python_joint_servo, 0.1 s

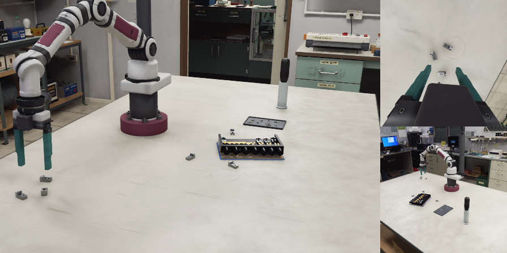R joints 95 55 67 -18 65 -29, -54 -525 72, -2 -5 -100, -99 -12 2, 64. Camera 661 -1350 532, -32 89 -33, 94 34 1
arm.servo_j([1.666, 0.957, 1.173, -0.316, 1.130, -0.510])
arm.gripper.move(0.064)

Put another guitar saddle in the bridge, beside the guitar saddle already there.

arm.servo_j([1.670, 1.002, 1.098, -0.308, 1.064, -0.278])
arm.gripper.move(0.054)
